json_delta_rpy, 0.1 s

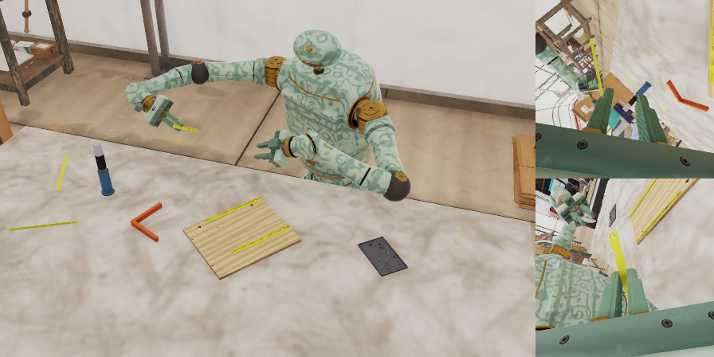R 581 -275 214, -25 90 -36, 67 -11 -73, 8. L 485 62 230, 23 -86 -45, 71 46 -53, 30. Base. Camera 1439 1148 1240, -53 -58 -61, -74 67 0

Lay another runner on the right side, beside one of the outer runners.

{"right": {"position": {"x": -0.9, "y": 21.5, "z": 8.5}, "rotation": {"roll": 5.8, "pitch": -1.5, "yaw": 0.7}, "grip": 0.05}, "left": {"position": {"x": -0.7, "y": -12.0, "z": -2.2}, "rotation": {"roll": -2.6, "pitch": -2.2, "yaw": -0.9}}}
